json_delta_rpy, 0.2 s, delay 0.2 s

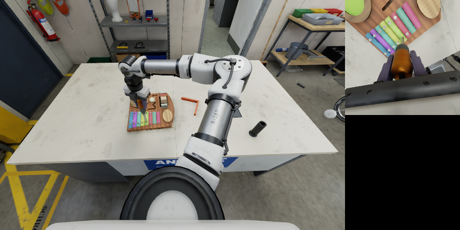R 696 163 189, 0 0 -100, -33 -94 0, 35. Base. Head 0 52. Camera 245 0 683, 62 0 -79, 0 -100 0

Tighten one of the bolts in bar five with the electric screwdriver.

{"arm": {"grip": 0.00}}
